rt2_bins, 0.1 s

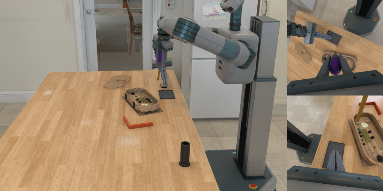R 436 -119 833, -13 51 -85, 99 7 -11, 2. L 483 29 1014, 6 -32 -95, -55 78 -30, 34. Base. Camera 646 1947 1562, -3 -93 -36, -100 4 -1

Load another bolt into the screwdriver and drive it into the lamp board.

0 129 124 131 144 126 134 249 118 118 129 120 126 130 198 128 128 128
